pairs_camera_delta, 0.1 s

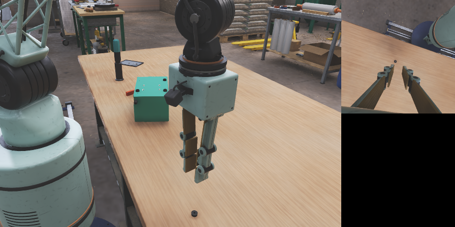R 59 125 625, -1 88 48, -55 -40 73, 32. Base. Camera 538, 0 -89 -46

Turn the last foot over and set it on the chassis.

position x=-3 y=+46 z=+6 rotation rx=-1.0 ry=-5.5 rz=-3.5 grip=+1
